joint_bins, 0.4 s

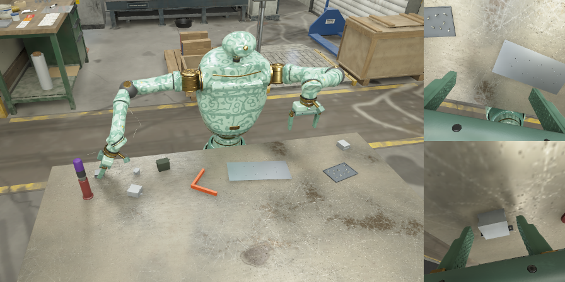R joints 107 91 -121 83 -141 76 -103, 365 -728 26, -3 -50 -87, 100 -5 0, 65. L joints 121 44 -90 99 150 -126 101, 513 216 279, 0 0 -100, 0 -100 0, 110. Torso joints 230. Base. Camera 1629 -431 1090, -79 16 -59, 19 98 1

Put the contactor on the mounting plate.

124 124 125 122 134 120 131 151 128 128 128 128 128 128 128 255 128 128 128 128
